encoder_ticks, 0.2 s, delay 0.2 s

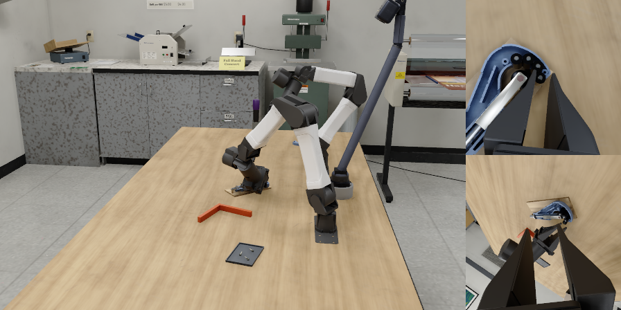R joints 18 -37 117 67 73 -93, 277 -221 210, 41 43 -80, -77 -31 -56, 30. L joints 33 18 120 31 46 107, 279 -16 50, -26 -66 -71, -94 35 2, 17. Camera 153 1757 693, 13 -95 -30, -99 -14 0
2256,1630,3376,2811,2883,988,30,2419,2258,3415,2395,2570,3265,17

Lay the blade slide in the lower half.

2133,1805,3285,2812,2916,1126,30,2416,2214,3385,2457,2582,3202,17
